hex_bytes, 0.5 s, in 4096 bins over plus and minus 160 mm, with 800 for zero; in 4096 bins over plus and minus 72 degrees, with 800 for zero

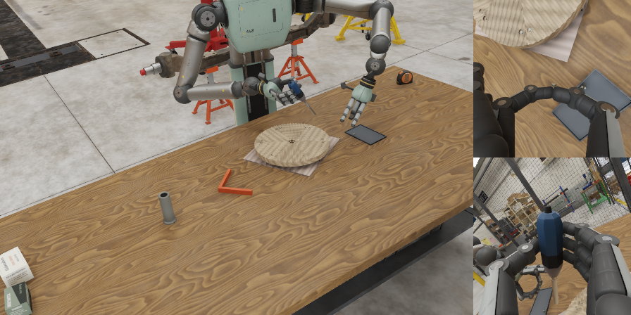R 141 765 1646, 70 -15 -69, -55 50 -67, 25, tips 0 -23 145, 23 20 147, 0 19 146, -23 19 146. L 366 941 1692, -44 88 -19, 32 34 88, 0, tips 0 9 128, 23 -92 137, 0 -4 130, -23 -92 137. Base. Camera 1801, -6 53 84, 99 11 0

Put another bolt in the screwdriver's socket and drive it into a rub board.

7FC803805800800800EB7800800800800800800800800800800800800ACF75F8B192495F404FFF800800800800800800800800800800800800800800800
